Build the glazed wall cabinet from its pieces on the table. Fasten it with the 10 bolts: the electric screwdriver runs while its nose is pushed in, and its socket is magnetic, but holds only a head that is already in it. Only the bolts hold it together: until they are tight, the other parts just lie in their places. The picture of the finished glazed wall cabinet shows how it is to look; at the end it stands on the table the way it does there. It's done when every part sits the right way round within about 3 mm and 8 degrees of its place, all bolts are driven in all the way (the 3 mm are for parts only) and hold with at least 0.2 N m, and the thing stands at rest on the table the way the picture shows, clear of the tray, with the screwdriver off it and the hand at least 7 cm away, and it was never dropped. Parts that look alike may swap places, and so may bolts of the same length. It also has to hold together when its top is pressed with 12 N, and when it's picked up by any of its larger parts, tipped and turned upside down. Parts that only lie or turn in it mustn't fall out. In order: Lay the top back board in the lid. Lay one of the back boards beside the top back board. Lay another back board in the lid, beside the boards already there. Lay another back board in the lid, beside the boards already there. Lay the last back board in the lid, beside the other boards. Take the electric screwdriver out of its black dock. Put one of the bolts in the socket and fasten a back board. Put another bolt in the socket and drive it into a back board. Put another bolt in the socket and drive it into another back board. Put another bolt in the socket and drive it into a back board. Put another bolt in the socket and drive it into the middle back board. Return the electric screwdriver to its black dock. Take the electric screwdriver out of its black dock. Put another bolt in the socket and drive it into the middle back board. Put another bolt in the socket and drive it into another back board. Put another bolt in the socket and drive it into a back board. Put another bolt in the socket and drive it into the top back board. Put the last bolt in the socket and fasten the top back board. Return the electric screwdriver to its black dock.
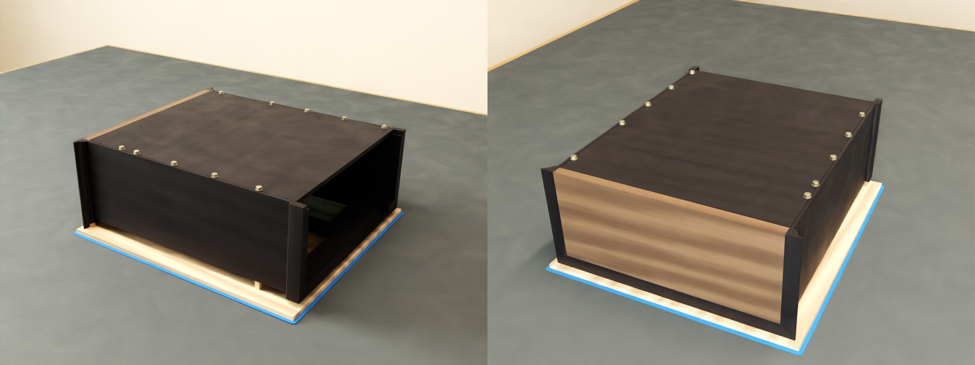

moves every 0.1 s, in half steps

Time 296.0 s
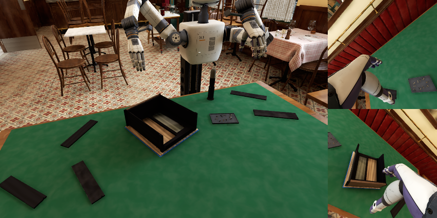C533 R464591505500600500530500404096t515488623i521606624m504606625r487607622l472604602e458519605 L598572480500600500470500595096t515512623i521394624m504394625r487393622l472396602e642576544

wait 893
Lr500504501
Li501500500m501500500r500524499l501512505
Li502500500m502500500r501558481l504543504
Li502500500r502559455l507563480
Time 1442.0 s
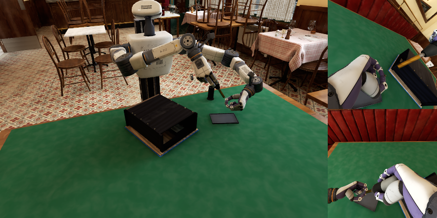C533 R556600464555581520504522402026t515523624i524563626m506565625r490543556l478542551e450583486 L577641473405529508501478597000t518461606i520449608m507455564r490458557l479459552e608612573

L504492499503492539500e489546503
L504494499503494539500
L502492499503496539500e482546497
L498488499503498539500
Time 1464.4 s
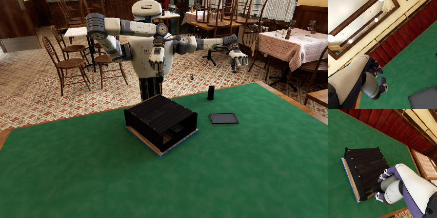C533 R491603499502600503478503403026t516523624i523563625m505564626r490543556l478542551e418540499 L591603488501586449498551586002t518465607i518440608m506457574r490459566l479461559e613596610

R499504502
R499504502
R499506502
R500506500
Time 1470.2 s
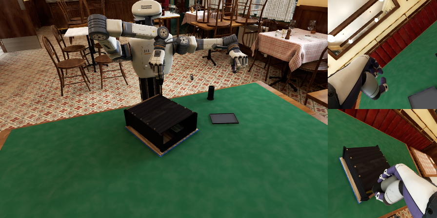C533 R491606499502600502474502404026t515523624i524562625m506564626r490543556l478542551e420541498 L591602488501586449498551586002t518465607i518440608m506457574r490459566l479461559e613596610

hold
R498508499i497487495m500483492
R500498500t511531490
R500498500
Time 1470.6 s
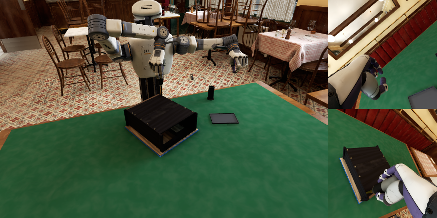C533 R491605499502600502474502403026t513523624i523561625m508565625r490543556l478542551e419541498 L591602488501586449498551586002t518465607i518440608m506457574r490459566l479461559e613596610

Rm498484493
R500504500500500500500
hold
hold
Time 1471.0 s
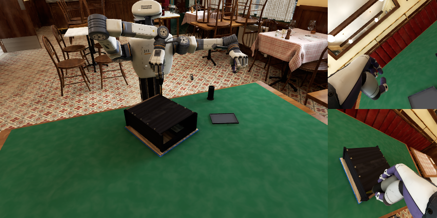C533 R491606499502600502474502403026t515523624i523562625m506565626r490543556l478542551e420541498 L591602488501586449498551586002t518465607i518440608m506457574r490459566l479461559e613596610

Ri498485494
hold
hold
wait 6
Rt505530490i497486495
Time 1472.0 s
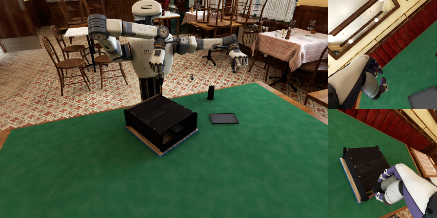C533 R491606499502600502474502403026t515523624i524562625m506565625r490543556l478542551e420541498 L591602488501586449498551586002t518465607i518440608m506457574r490459566l479461559e613596610

R500500500t505528491i498487495m500485493
R500496500t505527492
R500492500t505526492i498488496m500486494
R501488498
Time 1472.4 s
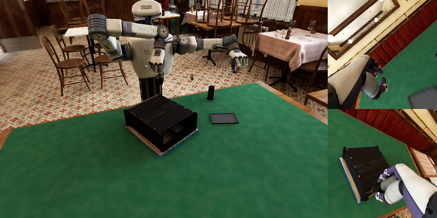C533 R491605499502600502474502403026t516523624i524562625m507565626r490543556l478542551e420540498 L591603488501586450498550586002t518465607i518440608m506457574r490459566l479461559e613596610

R502480499t504525493m499487494
R502474501
R499474502t502525493
R500478500t501524493
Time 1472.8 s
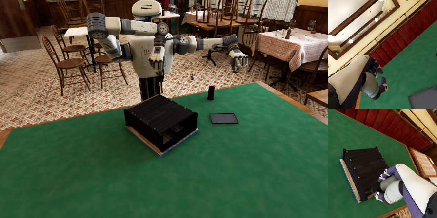C533 R491601499502600502474502403026t518523624i523563625m507564625r490543556l478542551e419539499 L591602488501586449498551586002t518465607i518440608m506457574r490459566l479461559e613596610

R500484500
hold
hold
Rt500524493i498488496
hold
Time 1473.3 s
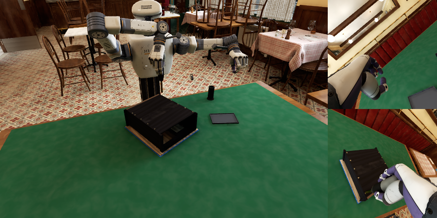C533 R491600499502600502474502403026t517523624i523563625m507564625r490543556l478542551e418539499 L591603488501586449498551586002t518465607i518440608m506457574r490459566l479461559e613596610

hold
hold
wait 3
Rt500524493
hold
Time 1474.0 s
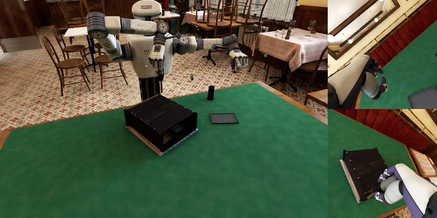C533 R491600499502600502474502403026t517523624i523563625m507564625r490543556l478542551e418539499 L591603488501586449498551586002t518465607i518440608m506457574r490459566l479461559e613596610

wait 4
R500498500
hold
Rt500524493
hold
hold
